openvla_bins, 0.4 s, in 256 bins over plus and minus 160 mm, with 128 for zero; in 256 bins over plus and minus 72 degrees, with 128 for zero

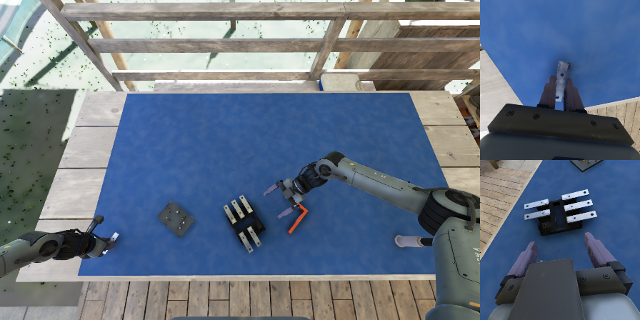R 141 180 784, -64 60 48, -50 -80 33, 94. L -537 342 781, 0 37 93, 89 42 -17, 19. Base. Head 0 68. Camera 902, 0 -37 -93

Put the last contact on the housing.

128 128 128 128 128 128 255 190 116 108 128 123 117 21 128 128 128 128 128
